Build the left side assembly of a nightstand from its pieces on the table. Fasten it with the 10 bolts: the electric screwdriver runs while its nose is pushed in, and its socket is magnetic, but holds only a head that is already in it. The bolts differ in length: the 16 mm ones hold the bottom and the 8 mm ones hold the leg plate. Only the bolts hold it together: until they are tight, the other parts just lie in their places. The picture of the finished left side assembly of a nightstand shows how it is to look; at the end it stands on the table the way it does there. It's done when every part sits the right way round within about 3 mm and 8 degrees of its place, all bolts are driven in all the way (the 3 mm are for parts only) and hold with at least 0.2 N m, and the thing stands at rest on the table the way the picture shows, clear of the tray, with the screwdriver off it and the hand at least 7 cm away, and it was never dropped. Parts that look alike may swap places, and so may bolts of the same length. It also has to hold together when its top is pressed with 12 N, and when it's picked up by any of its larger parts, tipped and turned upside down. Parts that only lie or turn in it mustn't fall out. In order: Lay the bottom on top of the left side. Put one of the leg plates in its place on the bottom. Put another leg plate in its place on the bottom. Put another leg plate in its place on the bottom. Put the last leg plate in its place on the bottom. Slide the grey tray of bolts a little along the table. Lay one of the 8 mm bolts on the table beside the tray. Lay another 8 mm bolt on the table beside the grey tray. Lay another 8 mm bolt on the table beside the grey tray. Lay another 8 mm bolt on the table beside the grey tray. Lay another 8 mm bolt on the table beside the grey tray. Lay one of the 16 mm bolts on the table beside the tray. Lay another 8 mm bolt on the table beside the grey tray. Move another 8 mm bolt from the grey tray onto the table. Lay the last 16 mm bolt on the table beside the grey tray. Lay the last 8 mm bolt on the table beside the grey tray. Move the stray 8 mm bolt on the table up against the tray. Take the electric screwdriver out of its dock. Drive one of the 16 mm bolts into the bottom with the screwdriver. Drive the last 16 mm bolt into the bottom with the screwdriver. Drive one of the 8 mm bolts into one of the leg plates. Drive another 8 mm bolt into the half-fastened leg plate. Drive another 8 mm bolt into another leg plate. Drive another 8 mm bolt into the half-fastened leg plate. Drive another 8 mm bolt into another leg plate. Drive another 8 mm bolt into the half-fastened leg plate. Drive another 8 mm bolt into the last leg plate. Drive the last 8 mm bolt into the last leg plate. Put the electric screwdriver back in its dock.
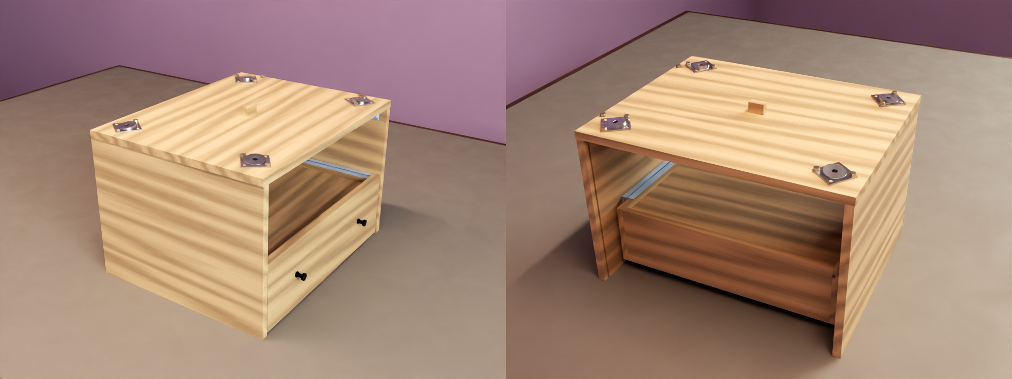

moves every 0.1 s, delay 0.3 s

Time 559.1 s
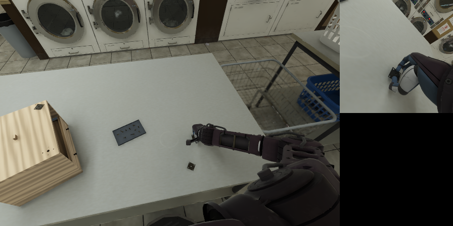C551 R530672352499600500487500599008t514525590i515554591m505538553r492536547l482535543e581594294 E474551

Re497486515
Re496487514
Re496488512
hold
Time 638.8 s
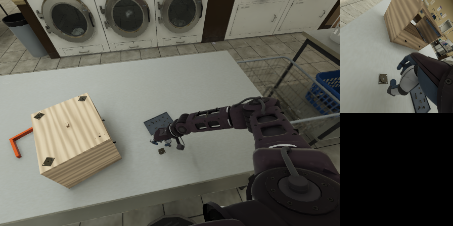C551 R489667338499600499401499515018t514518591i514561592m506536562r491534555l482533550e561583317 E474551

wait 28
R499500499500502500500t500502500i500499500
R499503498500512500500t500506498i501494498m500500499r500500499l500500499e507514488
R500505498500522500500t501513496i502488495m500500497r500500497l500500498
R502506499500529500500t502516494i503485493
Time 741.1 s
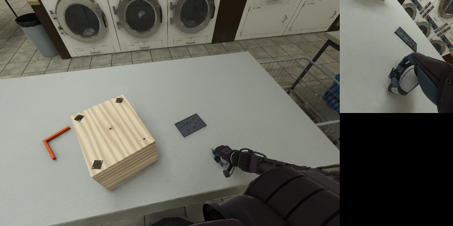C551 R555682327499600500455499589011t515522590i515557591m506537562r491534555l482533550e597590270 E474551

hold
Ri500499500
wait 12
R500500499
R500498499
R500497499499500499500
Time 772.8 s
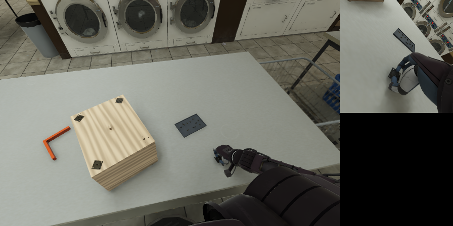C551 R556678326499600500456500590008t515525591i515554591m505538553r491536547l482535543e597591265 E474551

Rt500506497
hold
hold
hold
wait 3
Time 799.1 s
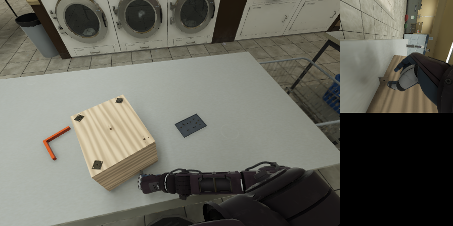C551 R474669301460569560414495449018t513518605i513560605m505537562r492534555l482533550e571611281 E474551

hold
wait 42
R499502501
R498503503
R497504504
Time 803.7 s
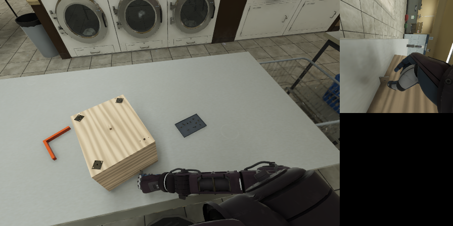C551 R474669301460569560414495449018t513518605i513560605m505537562r492534555l482533550e571611282 E474551

R497504504
R497504504
R497504504
R497504504
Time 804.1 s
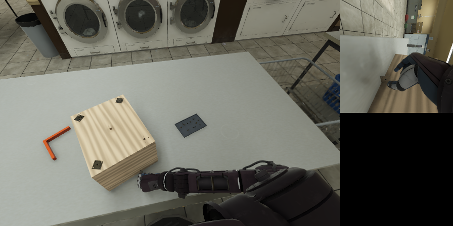C551 R473670302460569560414495449018t513518605i513560605m505537562r492534555l482533550e570611282 E474551

R497505503
R497505503
R497504503
R497504503
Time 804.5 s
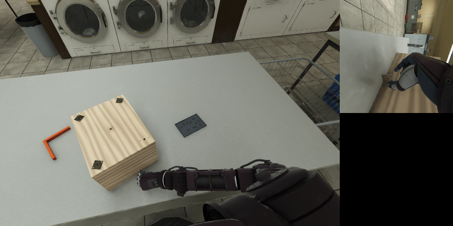C551 R472672304460569560414495449018t513518605i513560605m505537562r492534555l482533550e568612283 E474551

R497504503
R497503504
R497503504
R496504503
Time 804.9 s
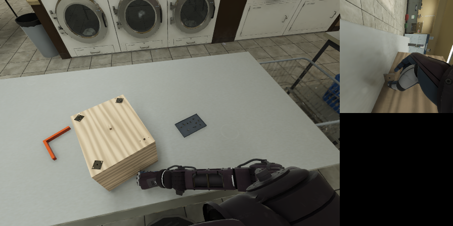C551 R471674305460569560414495449018t513518605i513560605m505537562r492534555l482533550e566612284 E474551

R496504503
R497504503
R498503503
hold
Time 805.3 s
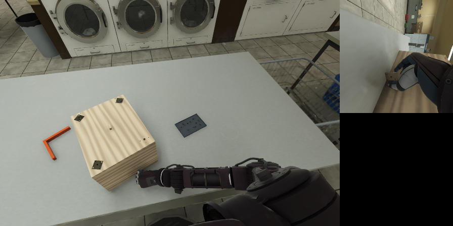C551 R470676307460569560414495449018t513518605i513560605m505537562r492534555l482533550e565613285 E474551

hold
hold
hold
hold
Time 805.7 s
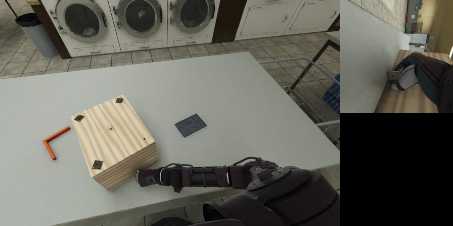C551 R470676308460569560414495449018t513518605i513560605m505537562r492534555l482533550e563613286 E474551

hold
Rt500505499i500496499
R499500499t501509498i501492498m500500498r500500498l500500498
Rt501511498i501490498m500500497
R499500499t501510498i501491498r500500497l501500498
Rt500507498i501493498m500500497l501500498
Rt500506499i501495499r500500498
Rm500500497r500500498l500500498
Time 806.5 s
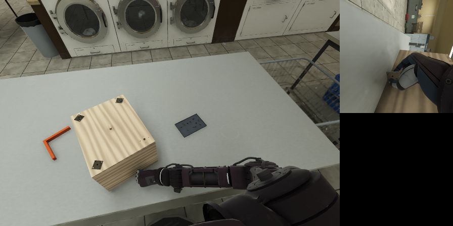C551 R469676308460569560414495449006t513526603i513553604m505537560r492534554l482533549e563613286 E474551

Rt500503500i500497500r500500498l500500498
Rt500503499i500496499m500500497r500500498
Rt500504499i500495499r500500498l500501498
Rt500505499m500500498r500501498
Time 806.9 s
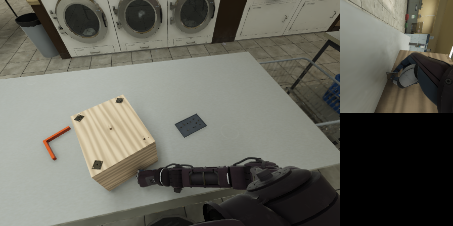C551 R469677308460569560414495449000t514533602i515547603m505537557r492534551l483533547e563613286 E474551

Rm500501498
Rt501506498i501495498r500501499l500501499
Ri501494498r500501499
Rl500501499
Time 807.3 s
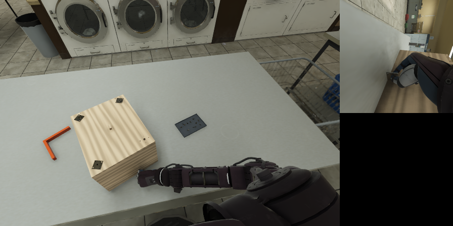C551 R469676308460569560414495449000t513534602i514545603m506537554r492534549l482534544e563613286 E474551

hold
Rr499501499
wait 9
R500500500
hold
Rt500506498
hold
Ri501494498
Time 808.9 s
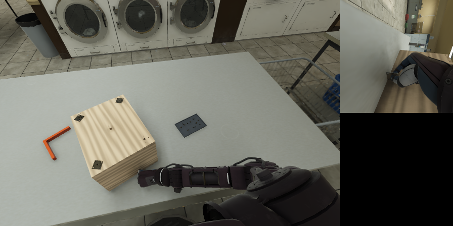C551 R470676308460569560414495449000t513534602i514545603m506538553r491536547l482535543e563613286 E474551

hold
hold
R499500500
Ri501493497
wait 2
R500499499i501494498
R501498498t501507498
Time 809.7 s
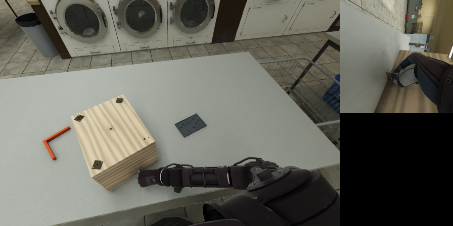C551 R470676308460569560414495449000t513534603i514545603m506538553r491536547l482535543e563613286 E474551

R502497496
R502495494i501493497
R503493492
R505493491
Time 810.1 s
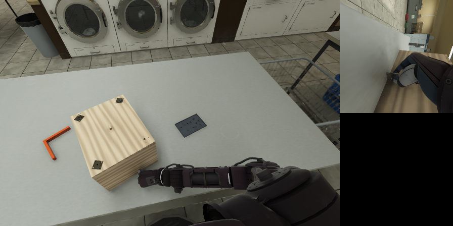C551 R470676307460569560414495449000t513534603i514545604m506538553r491536547l482535543e564613285 E474551

R505493490501500500500
R505493490
R506492490
R506492490
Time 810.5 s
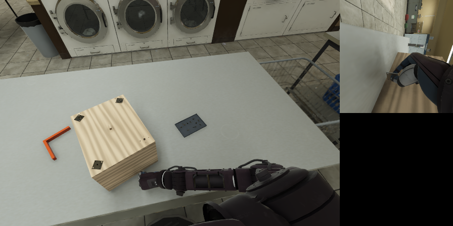C551 R472673304460569560414495449000t513534603i514545604m506538553r491536547l482535543e567612284 E474551

R504494492
hold
R500499499
hold
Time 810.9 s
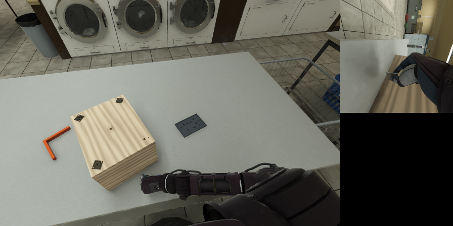C551 R475670300460568561414495449000t513534603i514545604m506538553r491536547l482535543e571611281 E474551

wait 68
R497493497497502501500
R494478492493505504500
R491467489490508506500
R490463489488509507500
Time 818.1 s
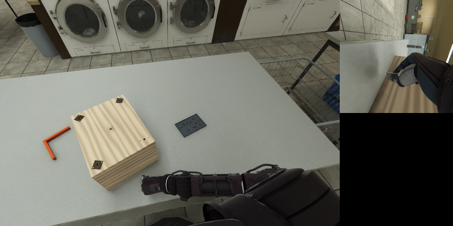C551 R475669300460568561414495449000t513534603i514545604m506538553r491536547l482535543e572611280 E474551

R489463490487508507500
R490464492488507507500
R490463494487506507500
R489461498486504508500
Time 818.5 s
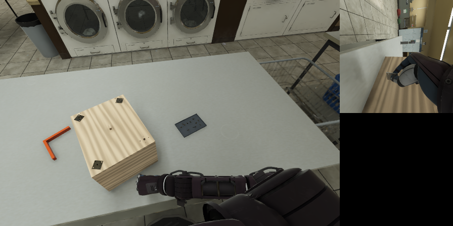C551 R472658296460573555411482459000t513534603i514545604m506538553r491536547l482535543e574611277 E474551

R490461504487501507500
R491463510487498506500
R492466516486495505500
R493468522486492503500
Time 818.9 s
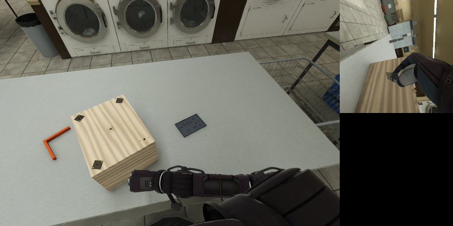C551 R468642293457579544410466472000t513534603i514545603m506538553r491536547l482535543e574611278 E474551

R494473526487490502500
R493479529488489501500
R492484530489490500500
R492490530491492499500i501494498e486456538
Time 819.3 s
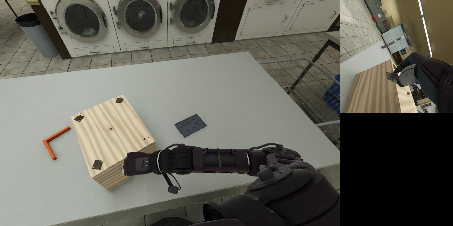C551 R465627298449582525415455474000t513534603i514545603m506538553r491536547l482535543e573602295 E474551

R493493529493494499500
R492494527493494499500
R490493530491491499500t501507497i501493497
R488493533489490499500
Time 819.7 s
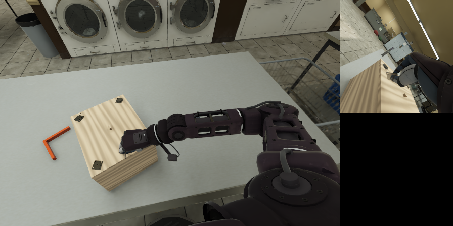C551 R462621309447585505419451469000t513534603i514545604m506538553r491536547l482535543e568582314 E474551

R489495532489490499500
R491497527491491499500
R494501517t501508498
R496507508499498500500
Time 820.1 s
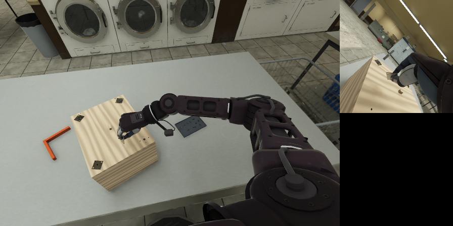C551 R458618322449585488421448466000t513534603i514545604m506538553r491536547l482535543e560584318 E474551

R499511502
R500512499
R500508499
R499503499
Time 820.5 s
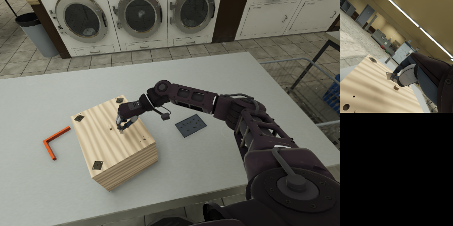C551 R456619330451584476424446464000t513534603i514545604m506538553r491536547l482535543e551586319 E474551

hold
hold
hold
hold
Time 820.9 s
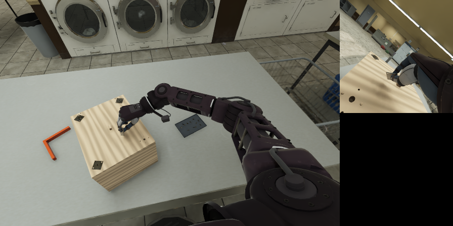C551 R456622330451584476424446464000t513534603i514545604m506538553r491536547l482535543e550588319 E474551

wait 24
Ri501493498
hold
Rt501508497i501492497
Rt501509497
hold
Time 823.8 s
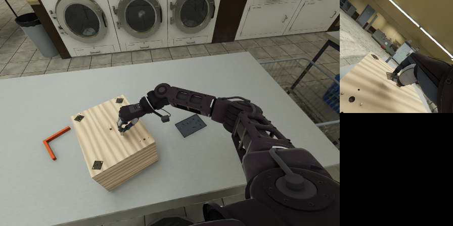C551 R456622330451584476424446464000t513535603i514545604m506538553r491536547l482535543e550588319 E474551

hold
hold
hold
Ri502491497
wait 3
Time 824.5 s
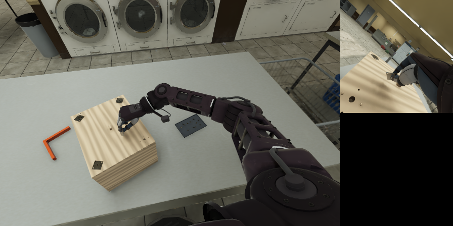C551 R456622330451584476424446464000t513535603i514545604m506538553r491536547l482535543e550588319 E474551

Rt502510496
hold
hold
hold
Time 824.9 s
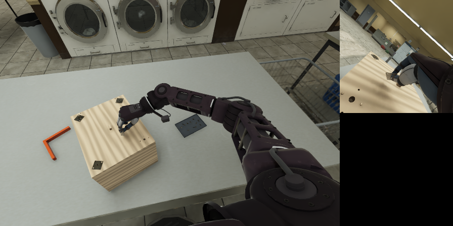C551 R456622330451584476424446464000t513535604i515545605m506538553r491536547l482535543e550588319 E474551

hold
R500501497i501490496
R501502496
R501502495
R501502495
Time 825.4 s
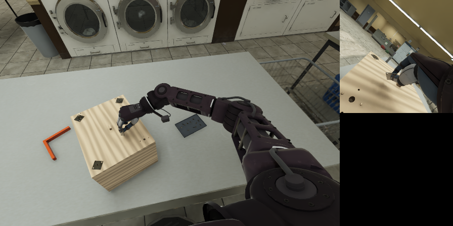C551 R456622330451584476424446464000t513535603i515545605m506538553r491536547l482535543e550588319 E474551

R501503495
R500503496
R500503497
R499502497
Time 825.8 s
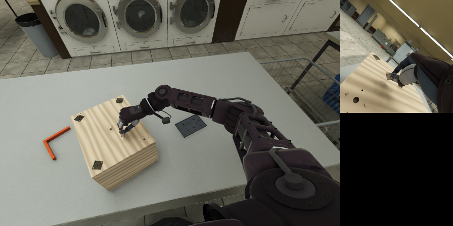C551 R457623329451584476424446464000t513535603i515545605m506538553r491536547l482535543e551589318 E474551

R499502498
R499502498
Rt502509497
hold
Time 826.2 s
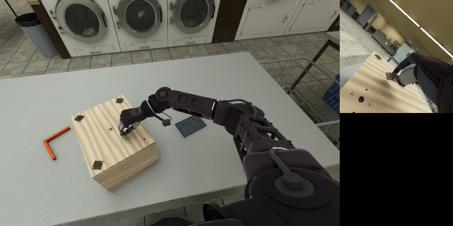C551 R457625328451584476424446464000t513535603i515545605m506538553r491536547l482535543e551589318 E474551

hold
Rt502510496
hold
hold
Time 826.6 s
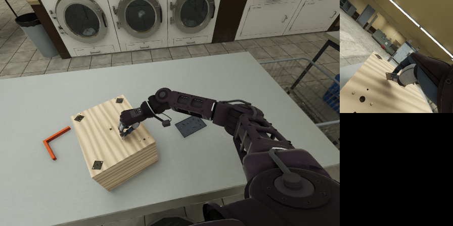C551 R457625328451584476424446464000t514534604i515544605m506538553r491536547l482535543e551590317 E474551

Rt501507497i500494497
R501499500500501500500t500502499i500498499
R503500501t500499500i500501500
R506501502t500497500i500503500
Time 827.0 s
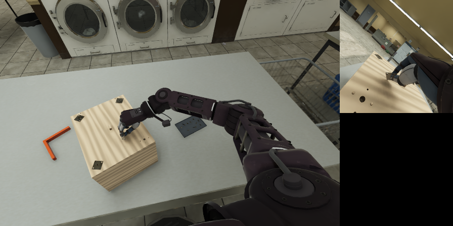C551 R457625328451584476424446464000t514534604i515544605m506538553r491536547l482535543e551590317 E474551

R508501502t500499500i500501500
R509500503t500497500i500503500e506496501
R510499504t500489501i500511501m500499502r500500501l500499502
R510498504t500488501i499512501m500500505r500499503l500498503
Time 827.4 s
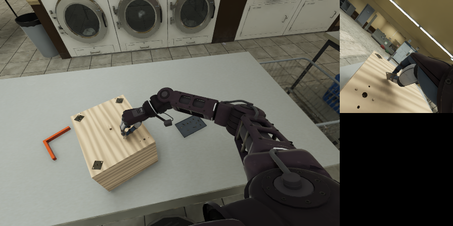C551 R459625329451584477424446465000t513532604i515547605m506538553r491536547l482535543e552590317 E474551

R510497504t499490500i498509500m500500506r501497504l501498505
R509494503i498505500m500500505r500499505l500500503
R506490502i499502500m500500504l500500503
R502486500t500499500m500499503r500501503l501499502
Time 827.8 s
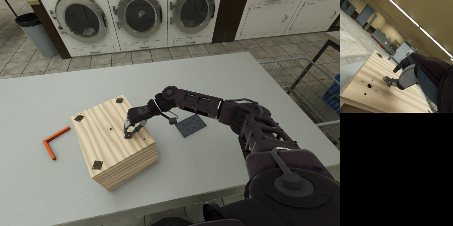C551 R463625331451584477424446464012t513522605i514557605m506537556r491535549l481534545e555588317 E474551

R500485500m500500503r500500502l501499502
R500490499r500500502
R500496499
Rr500500501
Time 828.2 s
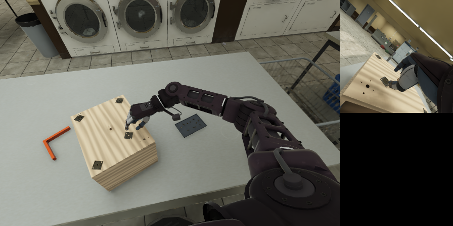C551 R465621332451584477424446465017t512518604i513560605m506536561r491534554l482533549e557586317 E474551

hold
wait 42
R499497499
R499489500
R498485503499503498500
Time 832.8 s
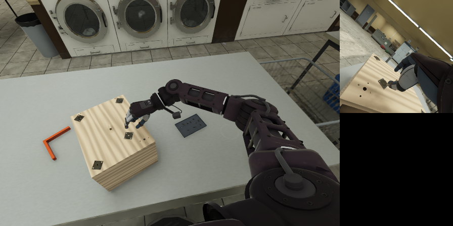C551 R465619332451584477424446465017t512518604i513560605m506537563r492534555l482533550e558585318 E474551

R497488510498512495500
R496494517497521493500e511485504
R496498522496525492500
R496500525496526491500
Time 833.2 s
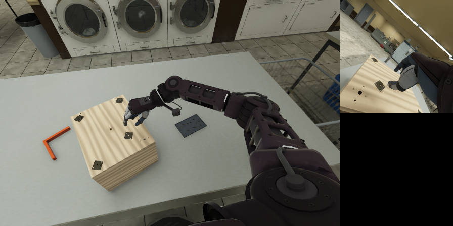C551 R465615333452585477422447468017t512518604i513560605m506537563r492534555l482533550e558584319 E474551

R495501526496527491500
R495500525496527491500
R495499524496526491500
R496499522496524492500
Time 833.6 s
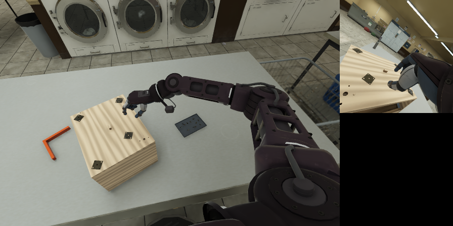C551 R463614344457589489410457501017t513518604i513560605m506537563r492534555l482533550e561576321 E474551

R496500523496525492500
R495500526496527491500
R494500528496527491500
R494501528496528490500
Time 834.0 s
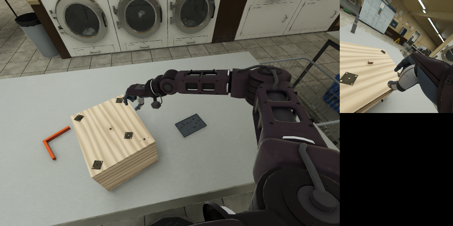C551 R462615354466594497412469537017t513518604i513560605m506537563r492534555l482533550e559565325 E474551

R494501527496528490500
R494500527496528490500
R494501526496527490500
R495501526496527490500
